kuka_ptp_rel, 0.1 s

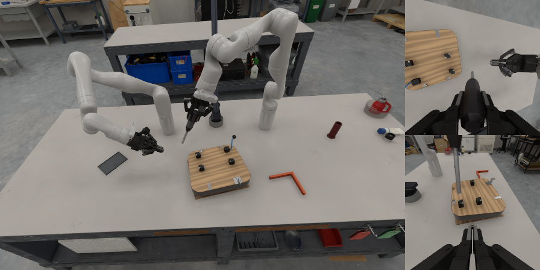R joints -74 55 -69 109 -3 59 103, 406 -312 212, 0 81 -59, 100 0 0, 2. L joints 35 21 -20 73 -7 69 -50, 371 -126 379, 1 -38 -92, 0 -92 38, 30. Camera 1043 -77 929, -71 -2 -71, 2 100 -5

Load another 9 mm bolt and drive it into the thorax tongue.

R: GRIP(0.3)
L: PTP_REL {A1 -0.40, A2 1.21, A3 -0.35, A4 -1.50, A5 -1.03, A6 -1.06, A7 0.84}
L: GRIP(19.6)
